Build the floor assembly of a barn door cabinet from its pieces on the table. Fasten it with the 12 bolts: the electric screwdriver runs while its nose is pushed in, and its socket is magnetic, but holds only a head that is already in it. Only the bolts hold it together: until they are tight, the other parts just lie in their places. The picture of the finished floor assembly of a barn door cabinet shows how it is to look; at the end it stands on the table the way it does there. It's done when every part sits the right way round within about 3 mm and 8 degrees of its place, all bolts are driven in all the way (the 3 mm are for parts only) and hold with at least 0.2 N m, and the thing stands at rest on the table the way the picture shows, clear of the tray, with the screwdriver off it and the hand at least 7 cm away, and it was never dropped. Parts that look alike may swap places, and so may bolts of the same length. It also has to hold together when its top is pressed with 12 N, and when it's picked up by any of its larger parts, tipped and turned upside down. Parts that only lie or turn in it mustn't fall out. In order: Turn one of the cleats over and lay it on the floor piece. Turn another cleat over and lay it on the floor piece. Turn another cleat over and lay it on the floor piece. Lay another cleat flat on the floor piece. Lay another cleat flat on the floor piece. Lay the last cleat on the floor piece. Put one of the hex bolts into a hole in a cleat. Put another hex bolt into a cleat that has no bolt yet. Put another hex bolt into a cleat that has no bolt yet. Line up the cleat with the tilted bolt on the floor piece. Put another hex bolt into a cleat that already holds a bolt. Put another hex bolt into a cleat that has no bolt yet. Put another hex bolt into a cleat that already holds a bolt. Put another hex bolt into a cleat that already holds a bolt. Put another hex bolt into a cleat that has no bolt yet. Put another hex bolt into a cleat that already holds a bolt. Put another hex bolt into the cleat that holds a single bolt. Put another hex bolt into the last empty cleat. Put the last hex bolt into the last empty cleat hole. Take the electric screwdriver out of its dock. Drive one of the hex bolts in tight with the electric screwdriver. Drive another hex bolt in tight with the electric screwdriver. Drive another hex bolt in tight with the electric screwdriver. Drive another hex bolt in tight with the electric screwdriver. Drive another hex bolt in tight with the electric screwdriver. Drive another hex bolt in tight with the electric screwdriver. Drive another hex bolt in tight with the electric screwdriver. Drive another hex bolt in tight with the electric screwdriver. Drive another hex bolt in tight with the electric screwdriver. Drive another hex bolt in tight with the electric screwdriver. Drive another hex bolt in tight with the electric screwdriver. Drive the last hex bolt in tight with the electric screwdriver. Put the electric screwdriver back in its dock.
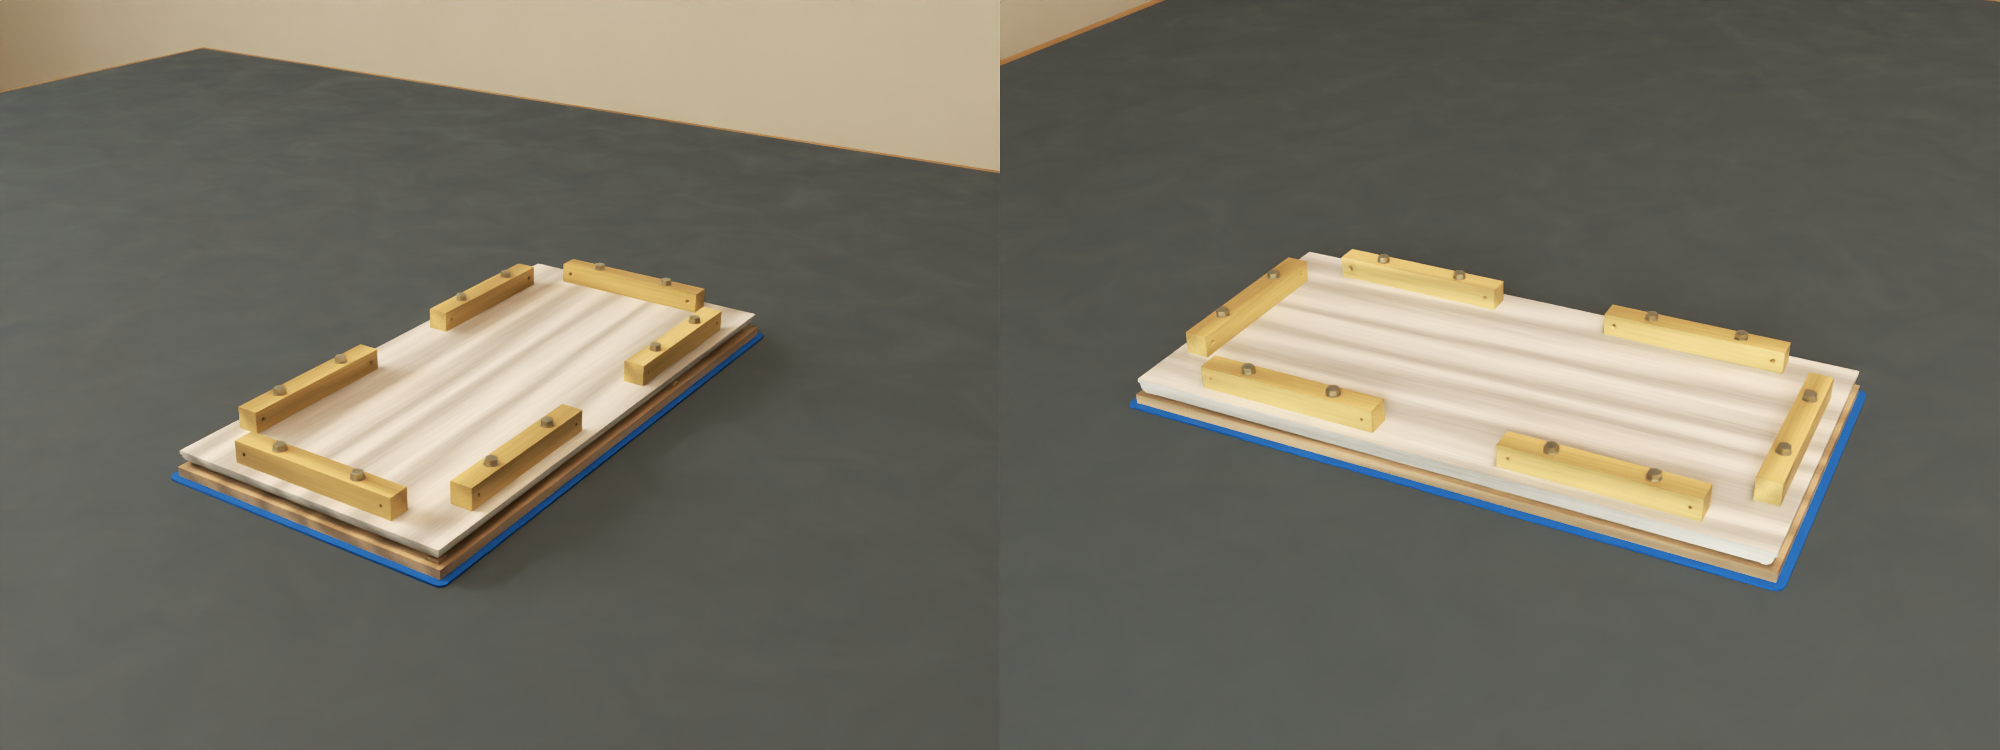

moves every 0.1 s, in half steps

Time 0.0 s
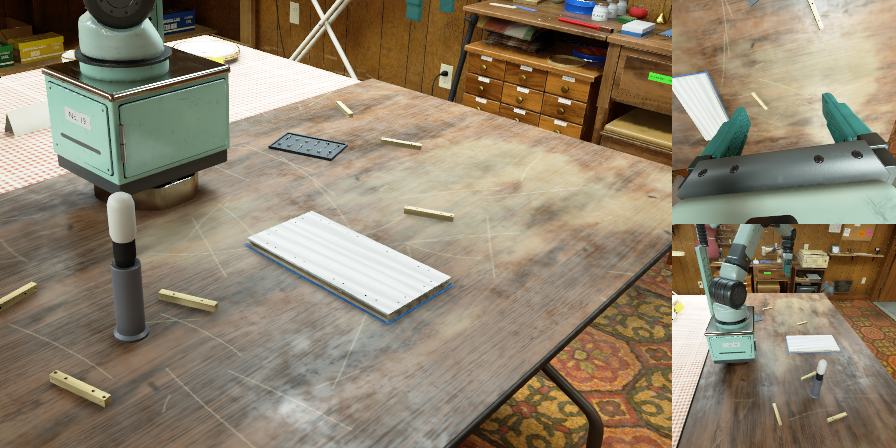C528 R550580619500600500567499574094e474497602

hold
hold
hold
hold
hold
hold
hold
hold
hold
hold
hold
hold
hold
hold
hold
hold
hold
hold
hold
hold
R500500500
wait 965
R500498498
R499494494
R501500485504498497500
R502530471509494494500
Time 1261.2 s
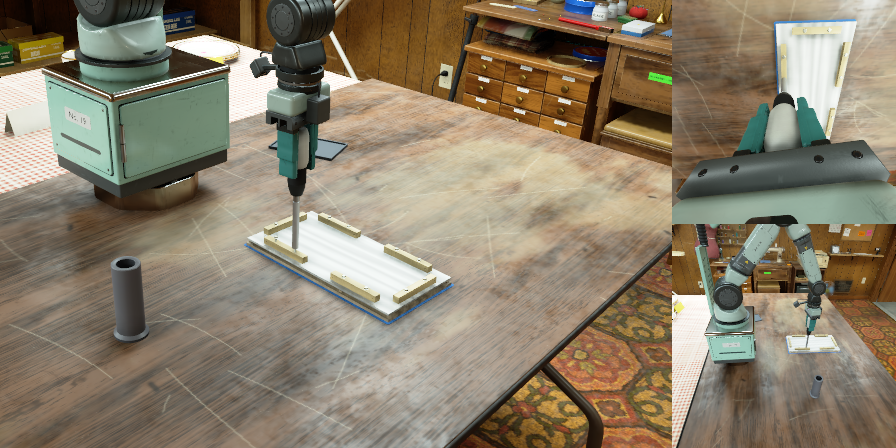C528 R493620527500600500557500582035e460493556

hold
hold
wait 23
R498506500
R498508500
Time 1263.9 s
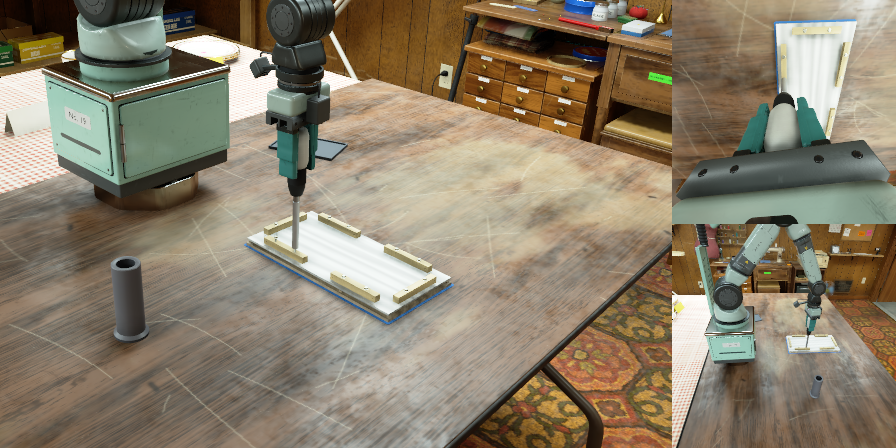C528 R493621527500600500557500582035e460493556

R498510502
R496510503
hold
R498508500
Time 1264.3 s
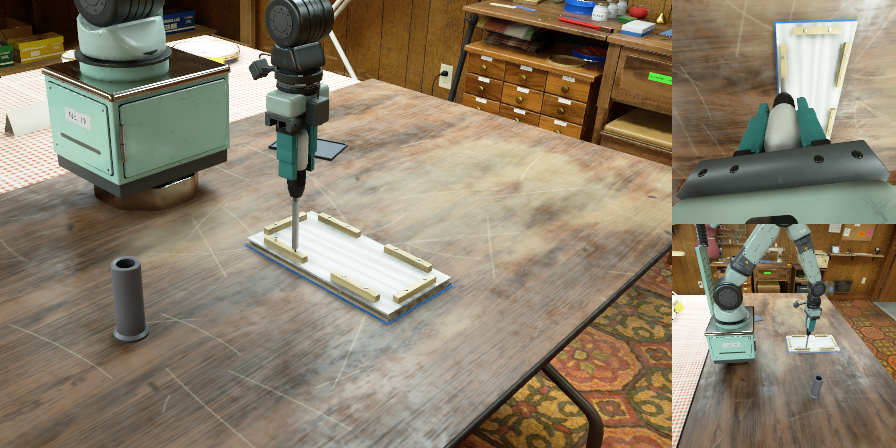C528 R492621527501600500557500582035e460493556

hold
hold
hold
hold
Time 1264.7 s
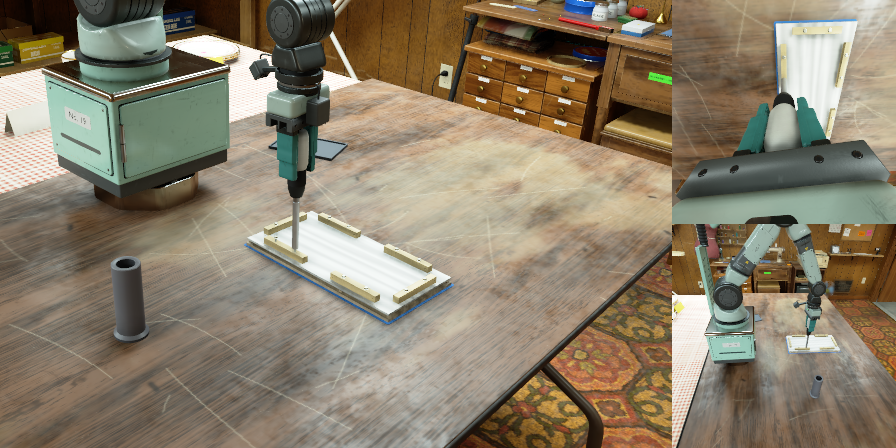C528 R493621527500600500557500582035e460493555

hold
hold
hold
hold
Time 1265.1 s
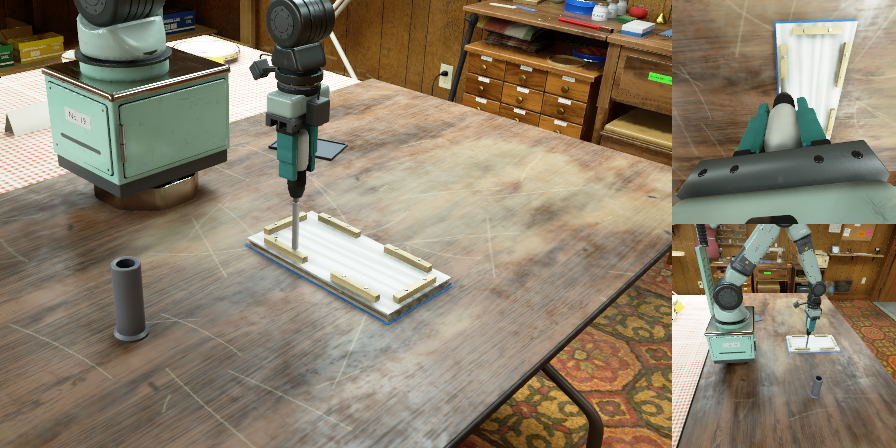C528 R493621527500600500557500582035e460493555

hold
hold
hold
hold
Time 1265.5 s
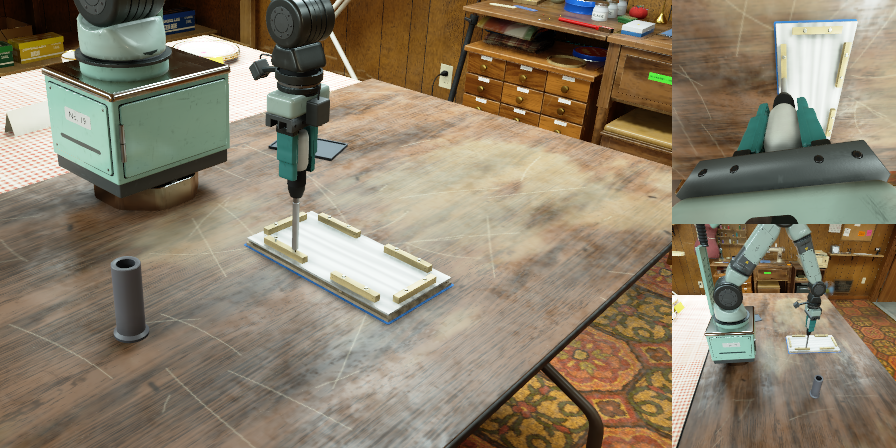C528 R493621527500600500557500582035e460493555

hold
hold
R498506502
hold
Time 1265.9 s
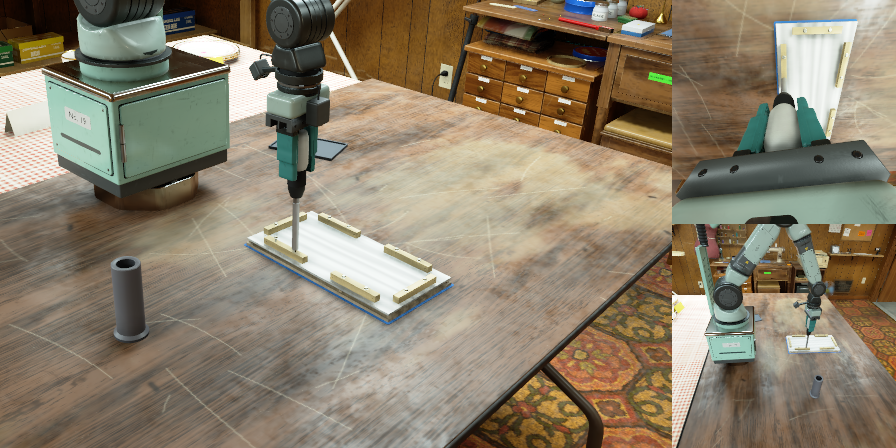C528 R493621527500600500557500582035e460493555

hold
hold
hold
hold
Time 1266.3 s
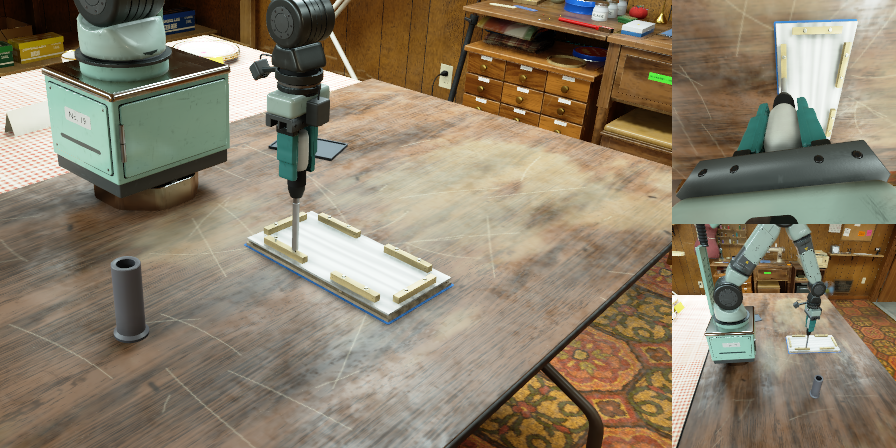C528 R493621527500600500557500582035e460493556

hold
hold
hold
hold
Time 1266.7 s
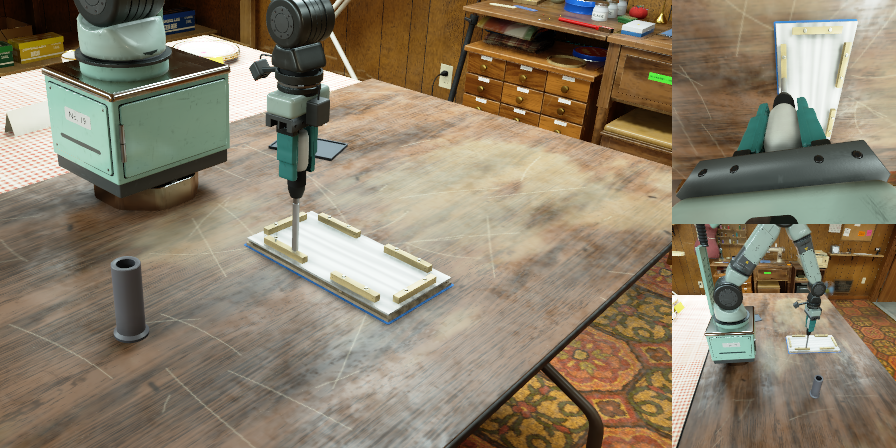C528 R493621527500600500557500582035e460493556

hold
hold
R498506502
R498508502
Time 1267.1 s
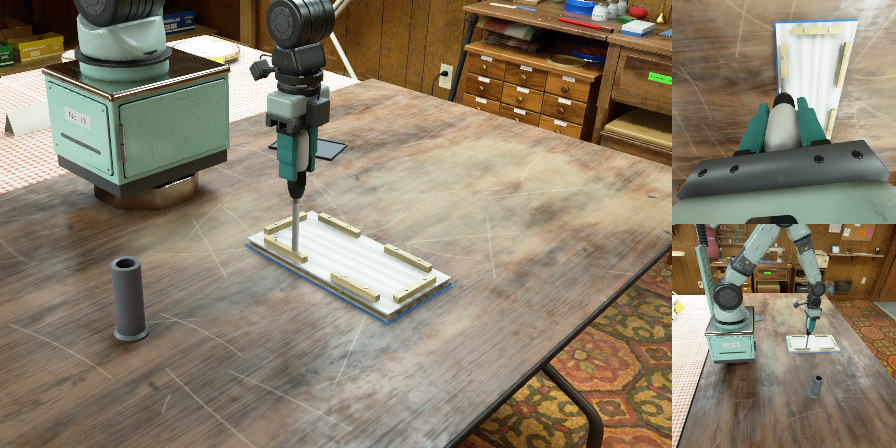C528 R493621527500600500557500582035e460493556

hold
R498508502
R500508502
hold
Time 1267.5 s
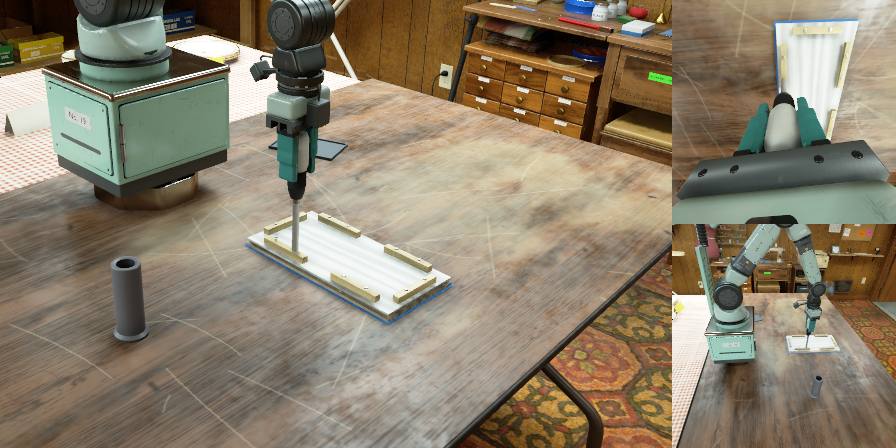C528 R493622527500600500557500582035e461494555

R498508500
hold
hold
hold
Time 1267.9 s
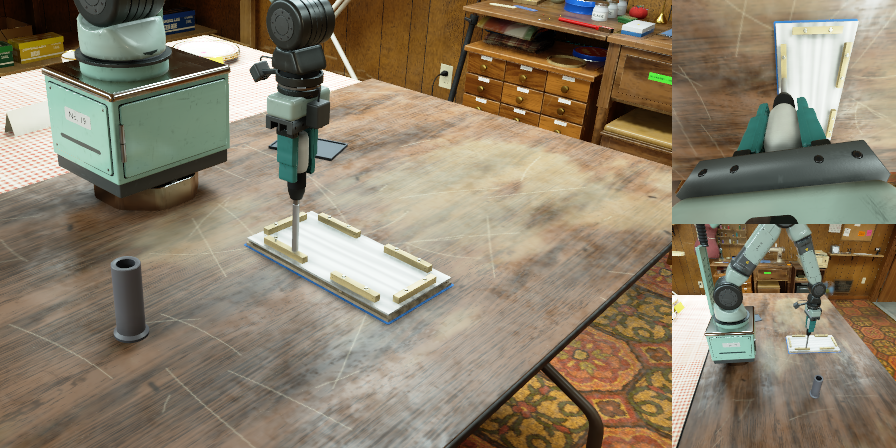C528 R493622527500600500557500582035e460494555

hold
hold
hold
hold
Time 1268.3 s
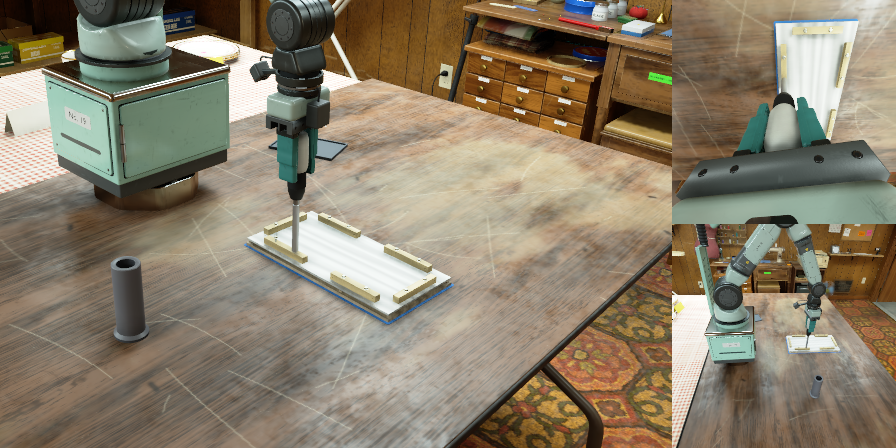C528 R493622527500600500557500582035e460494555

hold
R500506502
hold
hold
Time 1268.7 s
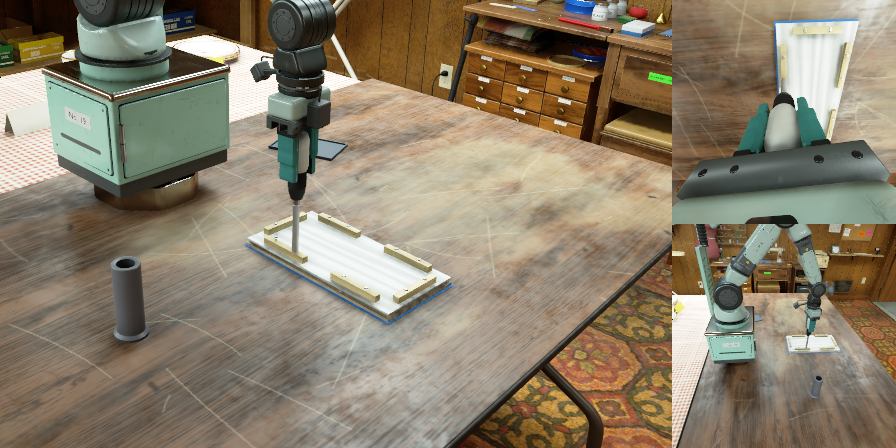C528 R493622527500600500557500582035e461494555

hold
R498506500
hold
hold
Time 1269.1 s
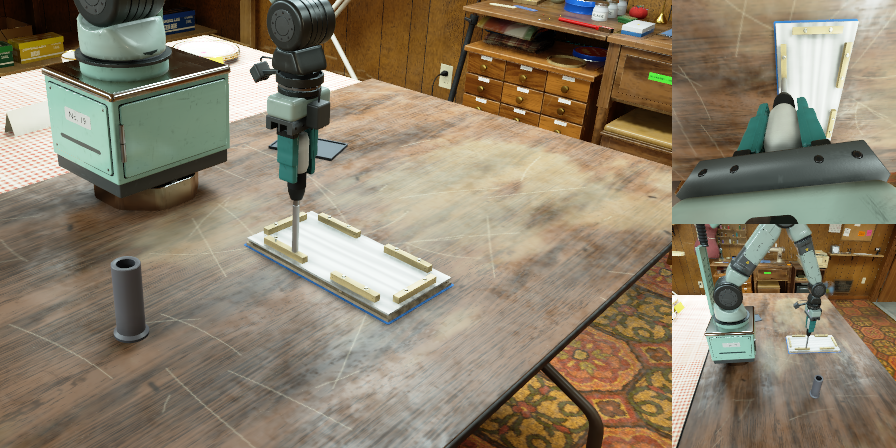C528 R493622527500600500557500582035e461494555

R498508502
R500508502
hold
R500506500
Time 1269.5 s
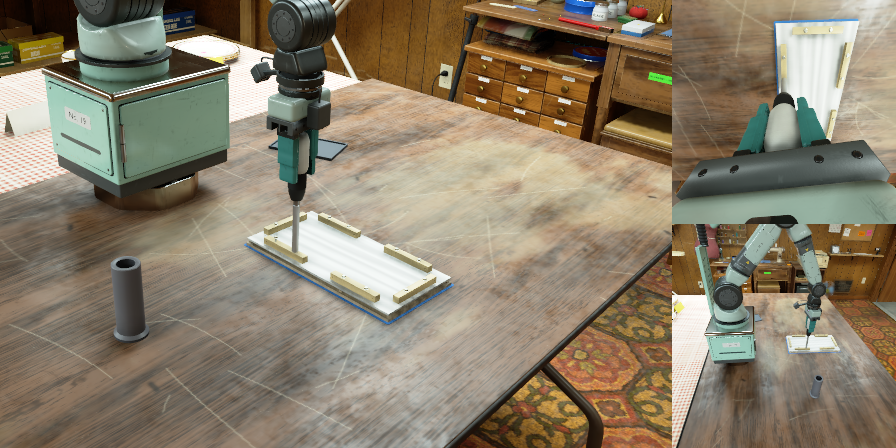C528 R493622527500600500557500582035e461494555

hold
R498508500
hold
hold
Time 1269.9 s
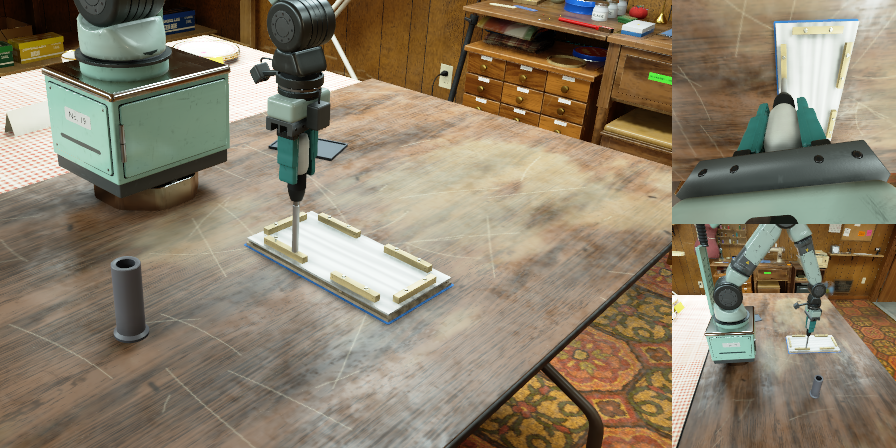C528 R493623527500600500557500582035e461494555

hold
hold
hold
hold
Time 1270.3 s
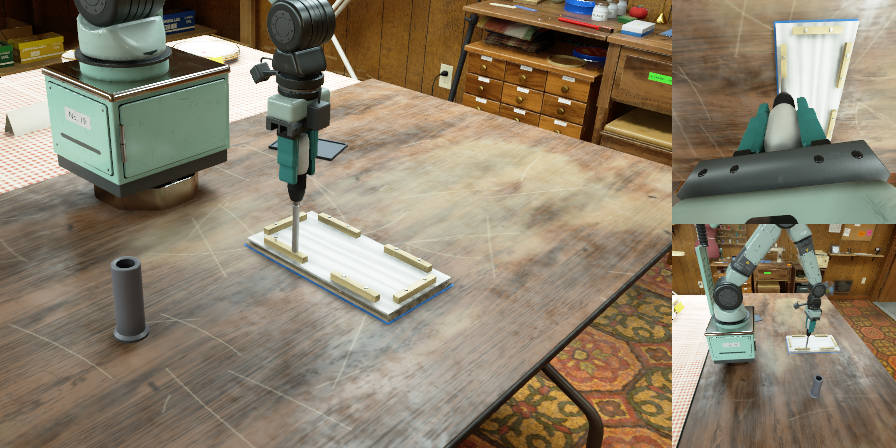C528 R493623527500600500557500582035e461494555

hold
hold
hold
hold
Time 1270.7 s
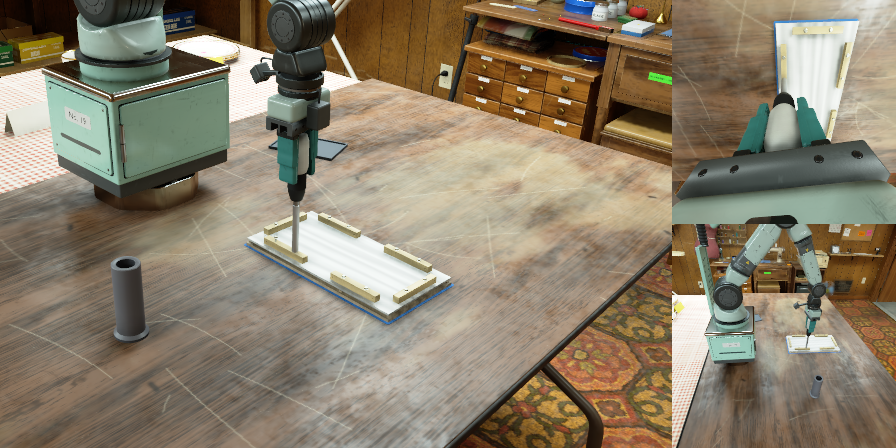C528 R493623527500600500557500582035e461494555

hold
R500504500
R500496500
R500486500
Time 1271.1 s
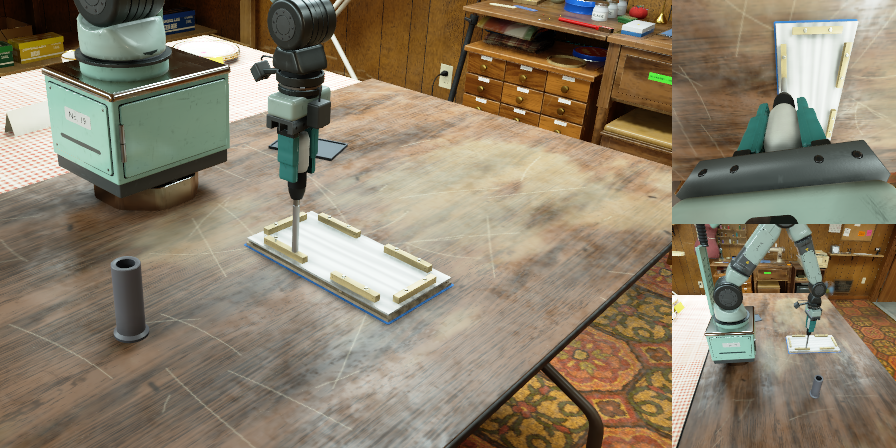C528 R493621527500600500557500582035e461494555

R498476502
R492468510
R478474523
R468488533
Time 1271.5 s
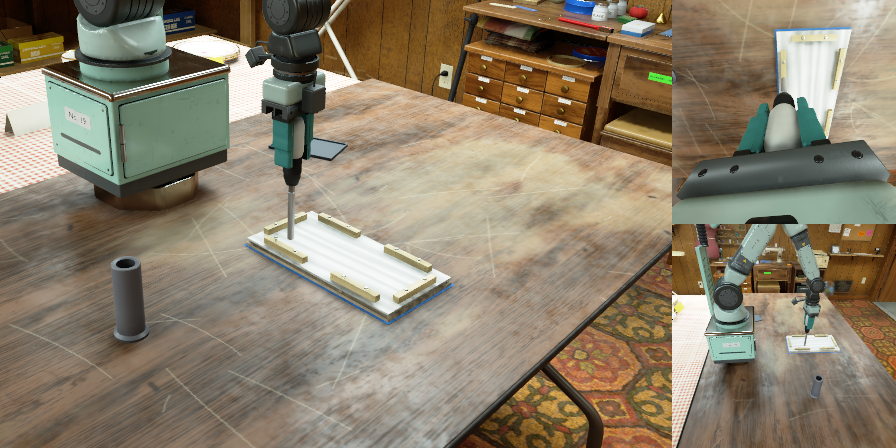C528 R491617529500600500557500582035e457490558

R469498531
R480502522
hold
hold
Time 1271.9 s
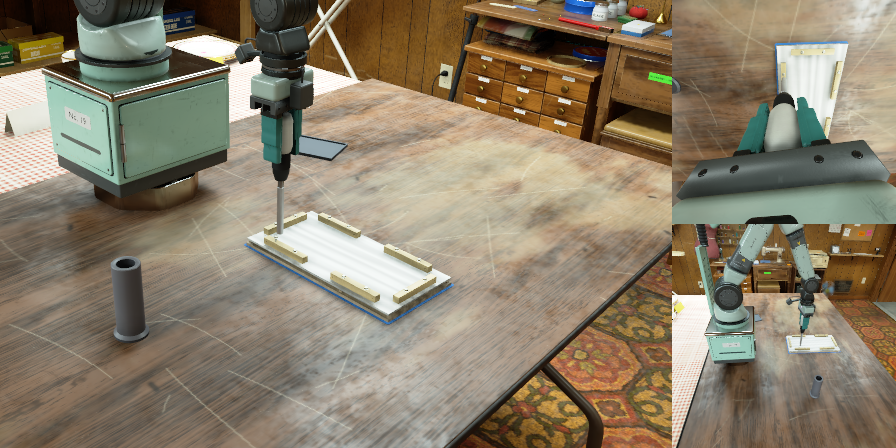C528 R486617534500600500557500582035e455488560

R500498500
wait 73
R498500500
R495502503
R491506506
R491506506
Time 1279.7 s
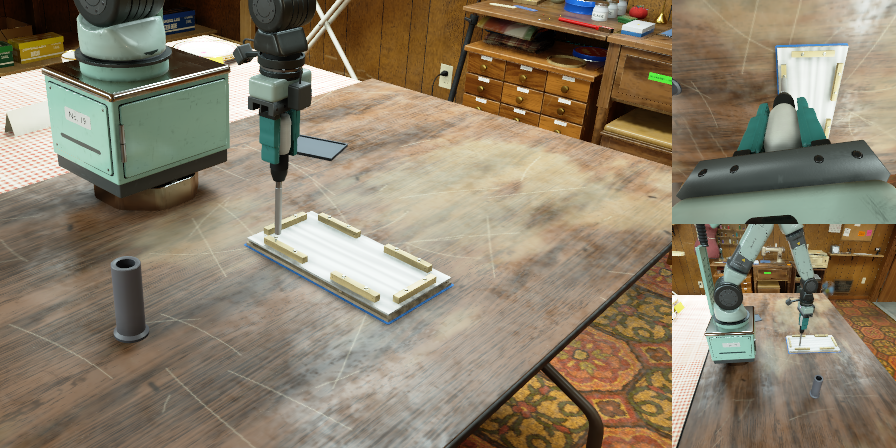C528 R485618534500600500557500582035e455488560

R495504505
R498502502
hold
R498502500
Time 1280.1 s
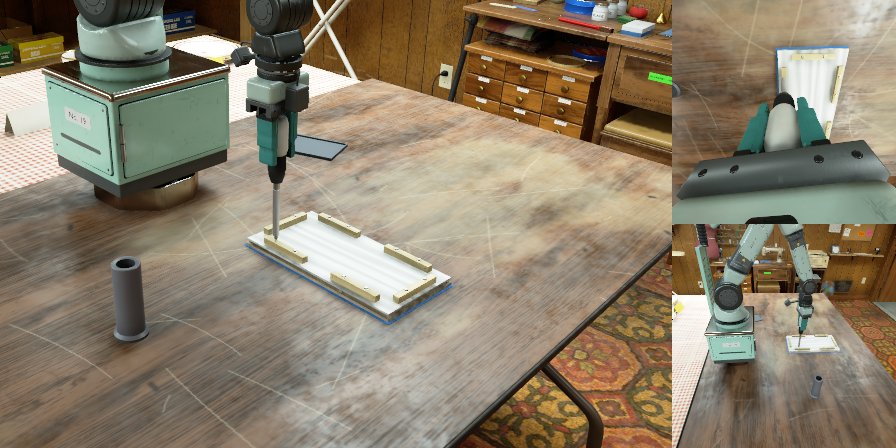C528 R485619535500600500557500582035e455489560

R498502500
R500504500
hold
R500504500
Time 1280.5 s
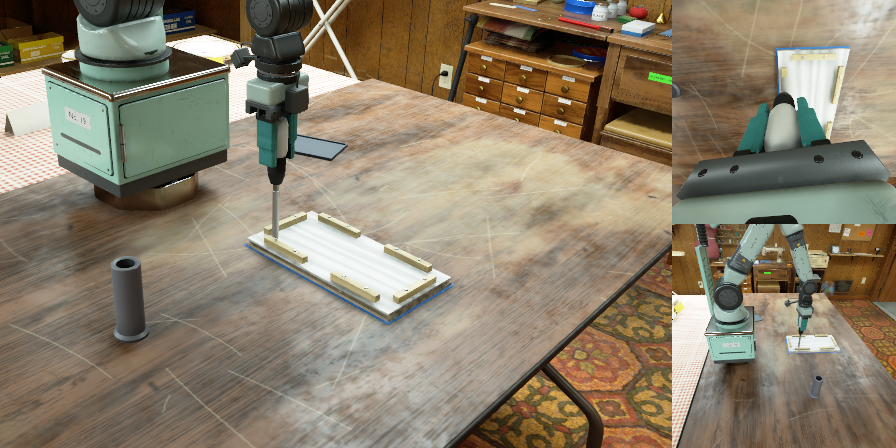C528 R484619535499600500557500582035e455489560

R500506500
R498508500
hold
R498506502
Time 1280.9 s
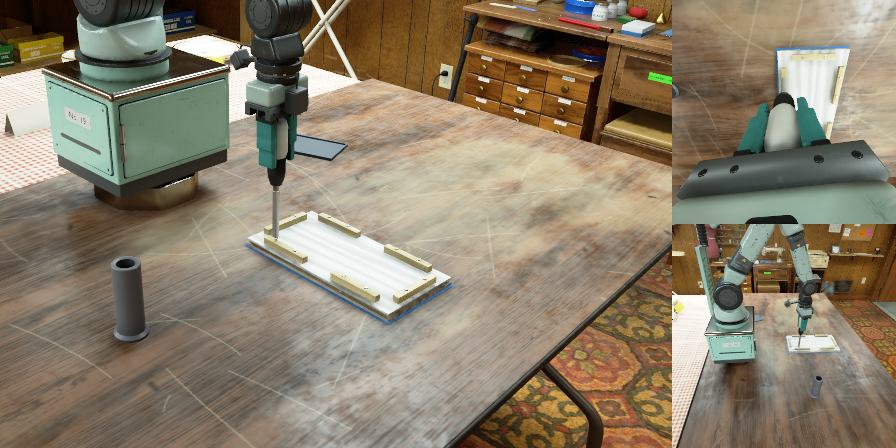C528 R484620535500600500557500582035e455489559

R498506502
hold
hold
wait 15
R498506500
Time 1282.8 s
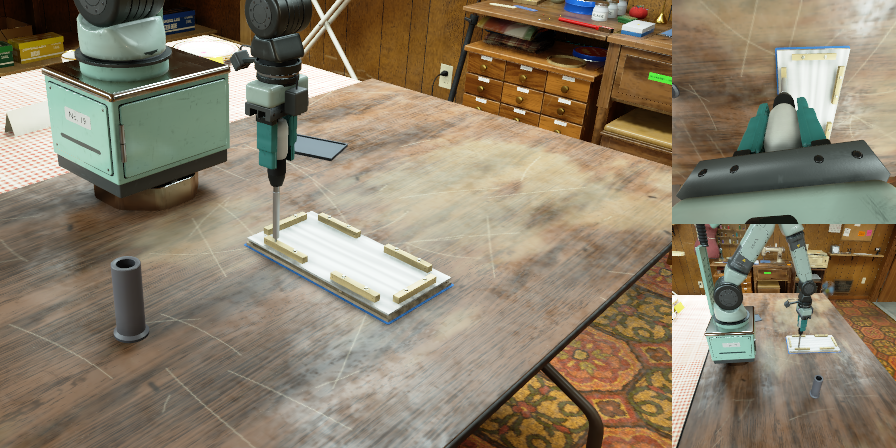C528 R484620535500600500557500582035e456489559

R498508500
R498510502
R498510502
hold
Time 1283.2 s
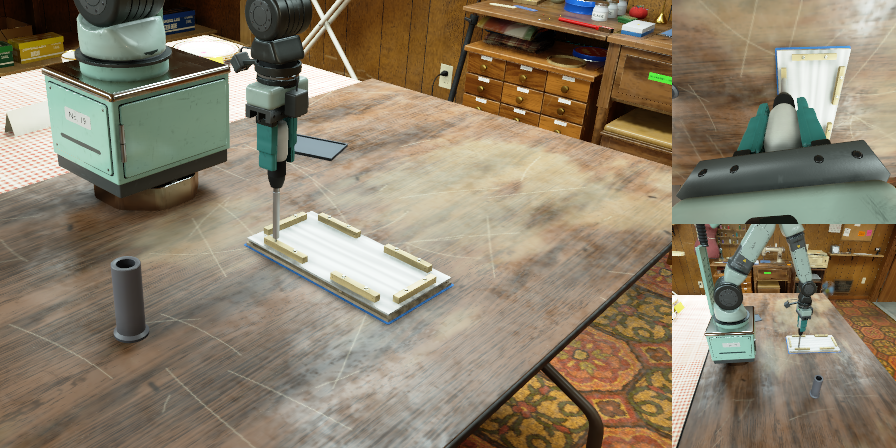C528 R484621535500600500557500582035e456490559

hold
hold
hold
hold
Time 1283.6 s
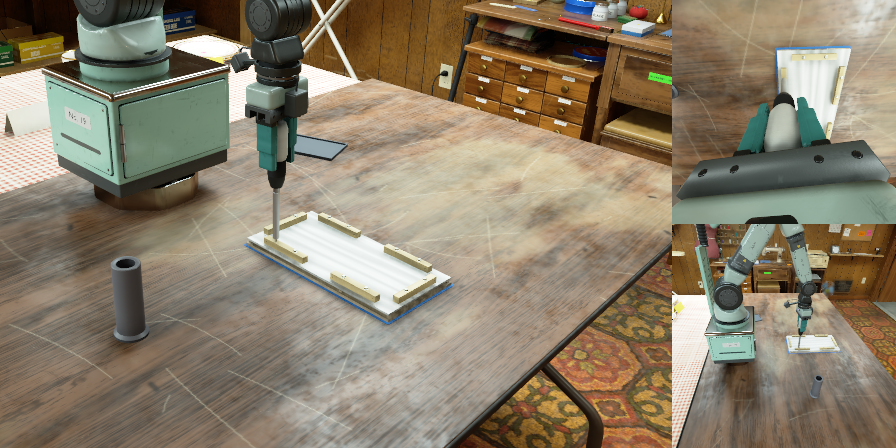C528 R484621535500600500557500582035e456490559

hold
hold
R498508500
hold
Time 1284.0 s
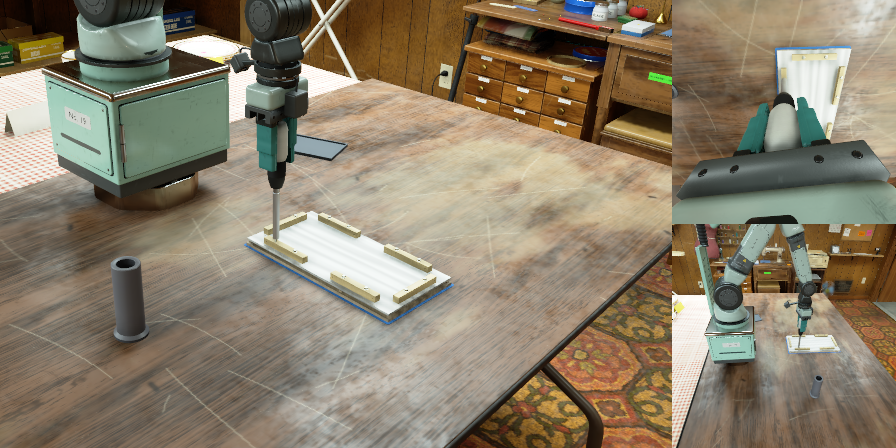C528 R484621535500600500557500582035e456490559

hold
hold
R498508500
hold
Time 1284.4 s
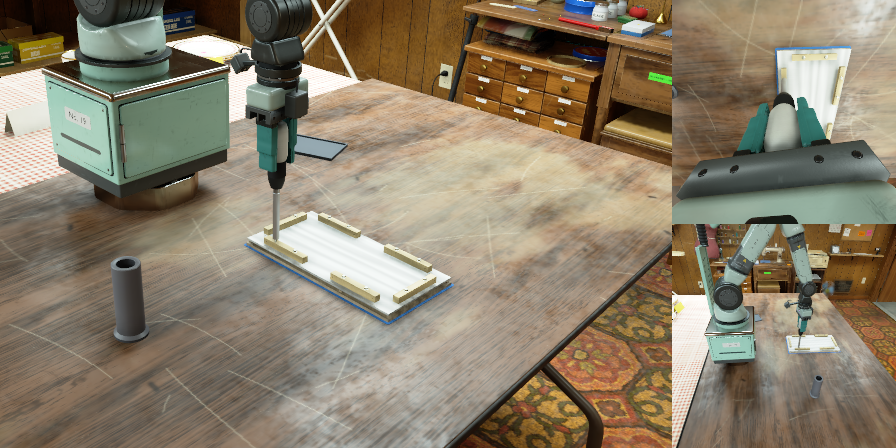C528 R484621535500600500557500582035e456490559

hold
hold
hold
R496508501
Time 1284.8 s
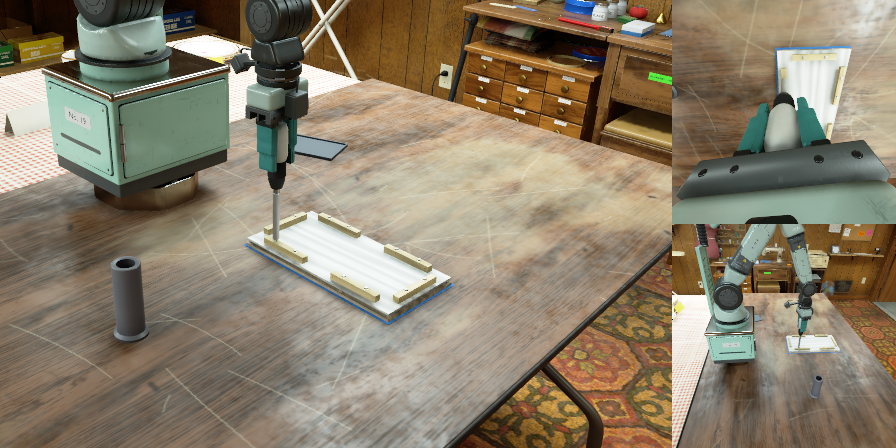C528 R484621535500600500557500582035e456490559

hold
hold
hold
hold
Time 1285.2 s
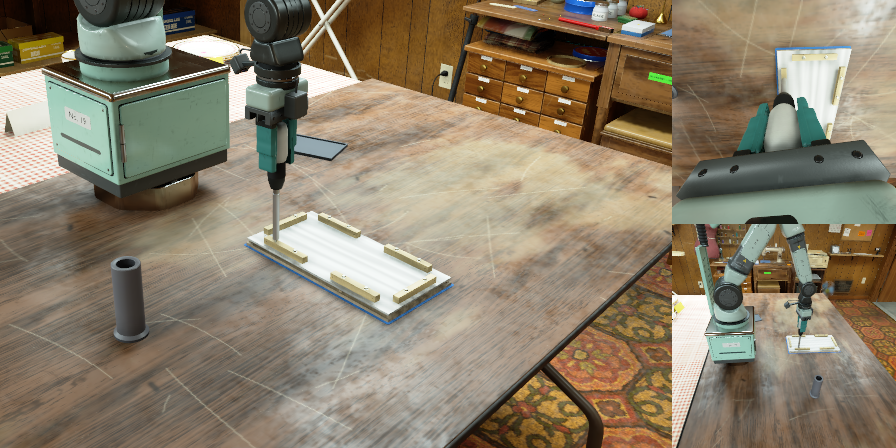C528 R484622535500600500557500582035e456490559

hold
R498508500
hold
hold
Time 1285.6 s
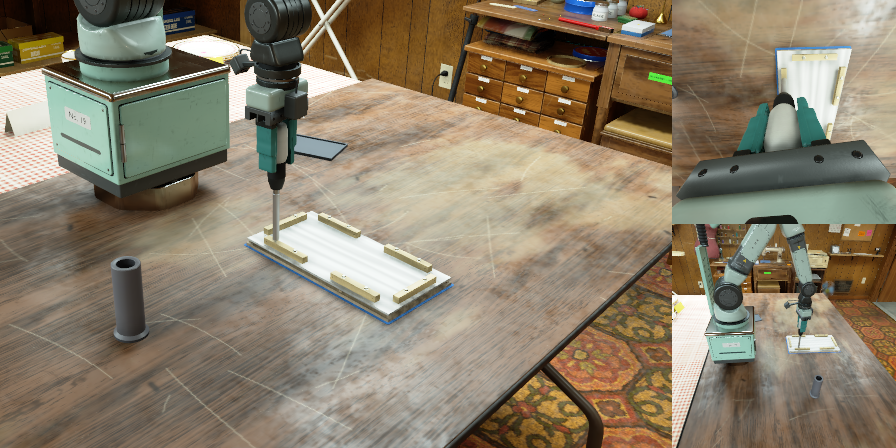C528 R484622535500600500557500582035e457490559

R498508500
hold
hold
hold
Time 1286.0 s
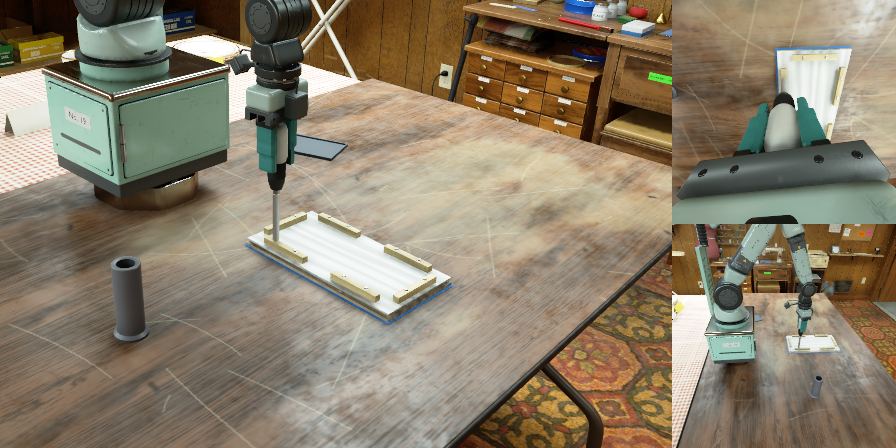C528 R484622535500600500557500582035e457490558

hold
hold
hold
hold
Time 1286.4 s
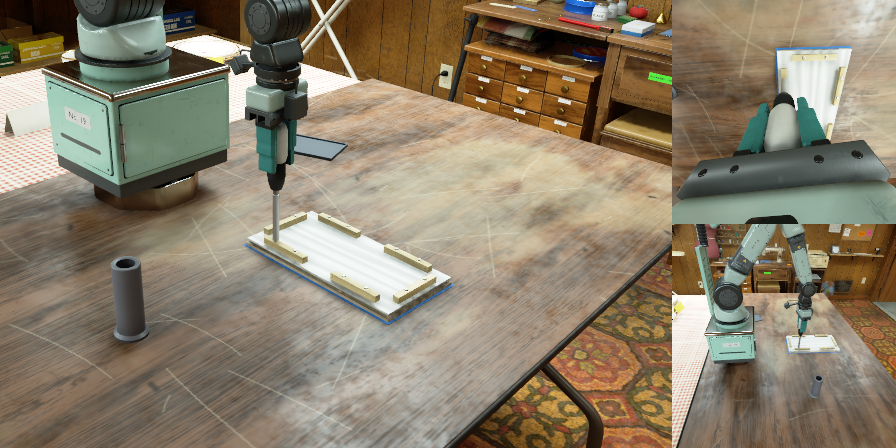C528 R484622535500600500557500582035e457490558

hold
hold
hold
R500508500
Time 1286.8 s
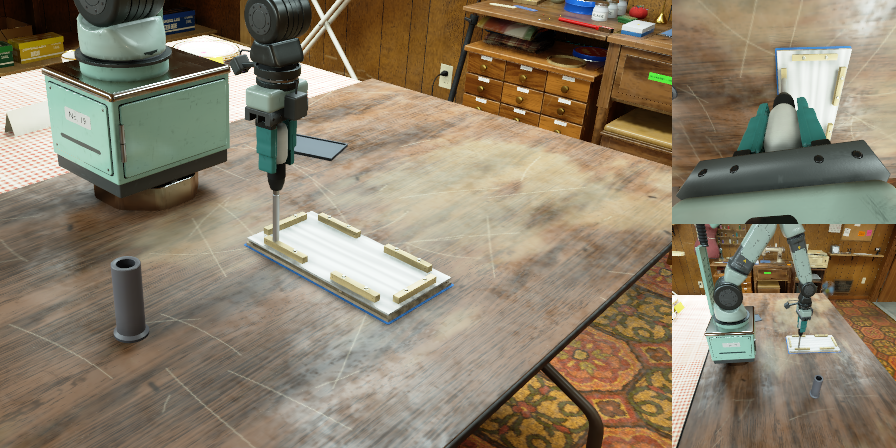C528 R484622535500600500557500582035e457490558

hold
hold
hold
R498508502
